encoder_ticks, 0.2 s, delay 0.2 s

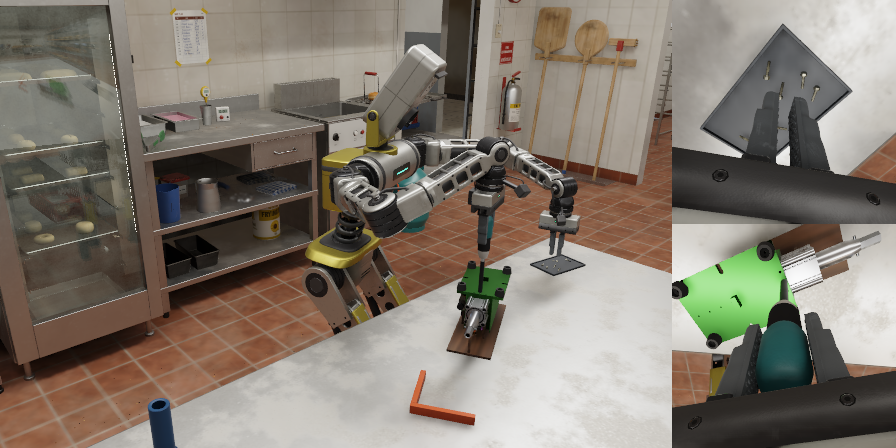R joints 94 47 -67 97 -84 115 -127, 440 -237 266, 0 0 -100, -1 -100 0, 35. L joints 89 40 -100 76 -88 80 124, 532 251 62, 1 0 -100, -100 3 0, 11. Torso joints 333. Base. Camera 799 -1554 798, -48 81 -35, 86 51 -1
3114,2585,1289,3154,1092,3361,598,35,3062,2509,914,2916,1041,2958,3462,11,333,0,0,2048

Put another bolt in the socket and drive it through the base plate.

3108,2588,1287,3159,1089,3354,598,25,3033,2512,908,2897,1030,2928,3448,11,333,0,0,2048
